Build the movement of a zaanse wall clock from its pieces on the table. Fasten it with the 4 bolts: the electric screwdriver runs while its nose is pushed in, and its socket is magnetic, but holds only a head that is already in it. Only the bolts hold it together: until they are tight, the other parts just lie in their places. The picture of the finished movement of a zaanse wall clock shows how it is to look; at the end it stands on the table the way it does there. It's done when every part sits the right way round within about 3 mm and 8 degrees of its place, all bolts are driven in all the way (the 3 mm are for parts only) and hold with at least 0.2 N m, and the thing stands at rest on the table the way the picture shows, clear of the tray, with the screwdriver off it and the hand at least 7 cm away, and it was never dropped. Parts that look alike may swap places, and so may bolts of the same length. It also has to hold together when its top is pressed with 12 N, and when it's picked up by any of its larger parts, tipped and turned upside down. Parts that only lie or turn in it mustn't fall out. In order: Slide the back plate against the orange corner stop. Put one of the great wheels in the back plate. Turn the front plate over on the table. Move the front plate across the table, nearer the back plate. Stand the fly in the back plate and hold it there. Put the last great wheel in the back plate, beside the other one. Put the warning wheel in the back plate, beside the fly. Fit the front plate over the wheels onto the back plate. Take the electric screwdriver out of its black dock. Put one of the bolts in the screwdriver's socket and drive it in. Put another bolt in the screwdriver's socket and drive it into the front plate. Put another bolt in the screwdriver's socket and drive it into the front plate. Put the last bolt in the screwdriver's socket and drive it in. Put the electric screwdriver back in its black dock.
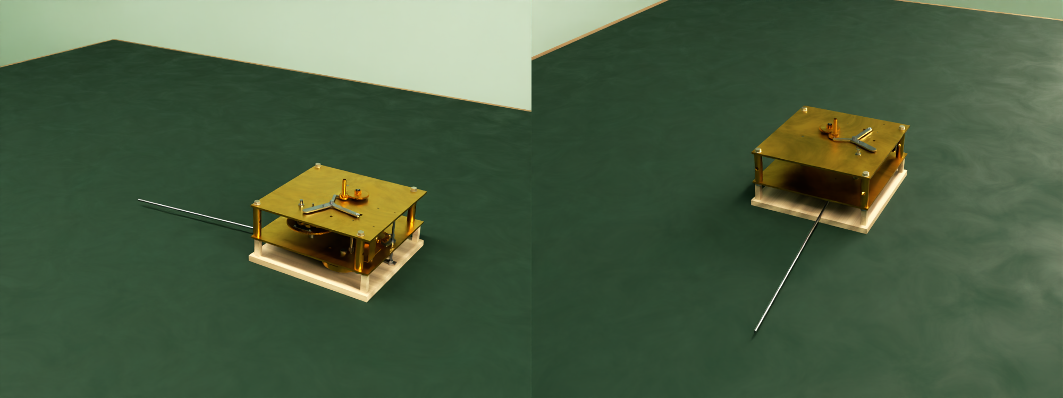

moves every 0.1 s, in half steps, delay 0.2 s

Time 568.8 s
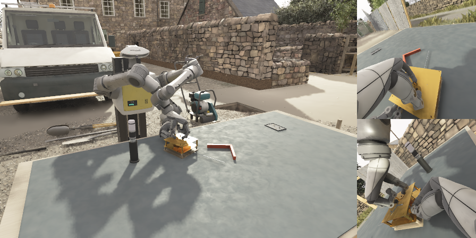C519 R494625529566526429426512434000t517542633i518554635m507549568r489547560e444544561 L503618514499596472400500503015t516471622i518429623m507452572r489455564e522540594

Rt505509497 Lt502494500
Rt505509497 Lt502495500
Rt505509497 Lt502495499
Rt505509497 Lt502495499
Rt505509497 Lt502495500
Rt505509497 Lt502494500
Rt505509497 Lt502494500
Rt505509497 Lt502494500
Rt505509497 Lt502495499
Rt505509497 Lt502495499
Rt505509497 Lt502495499
Rt505509497 Lt502494500
Rt505509497 Lt502494500
Rt505509497 L497502501t502494500
Rt505509497 Lt502495500
Rt505509497 Lt502495500
Rt505509497 L499504502t502495500
Rt505509497 Lt502495499
